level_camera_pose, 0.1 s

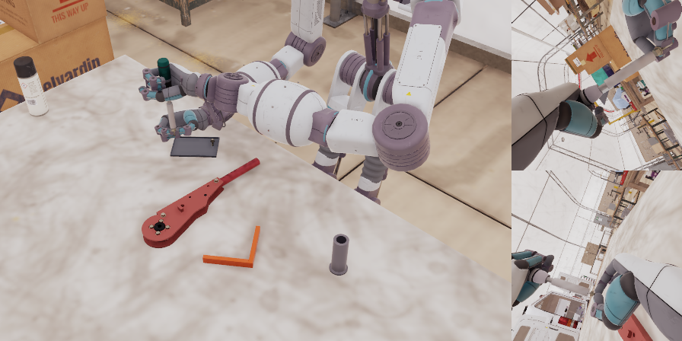R -254 1022 1312, 2 -25 -97, -99 10 -5, 0, tips 25 49 133, 27 68 135, 9 55 87. L -328 842 1284, -96 -3 -29, 29 6 -96, 0, tips 47 -77 128, 30 -52 80, 8 -50 80. Base. Camera 1970, -2 66 75, 100 3 0
R437755578502475403401510495000t500500500i500500500m500500500 L418711571404497471529506404000t500500500i500500500m500500500 B500500500

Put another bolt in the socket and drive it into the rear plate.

Rt500505498i501494496 L418710571404498471529506404000t499497498i501493494m499500498
